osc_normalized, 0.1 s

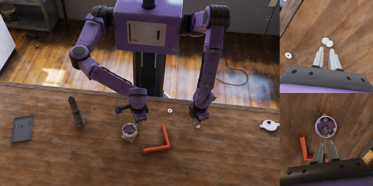R 529 13 858, 0 1 -100, -86 -50 -1, 15. L 454 293 809, 0 0 -100, 83 56 0, 19. Base. Camera 1179 113 1923, -61 -9 -79, -14 99 0

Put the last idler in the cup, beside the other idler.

[0.000, 0.000, 0.000, 0.000, 0.000, 0.000, 0.68, 0.008, 0.005, -0.007, 0.001, 0.000, 0.109, 0.60, 0.000, 0.000, 0.000]
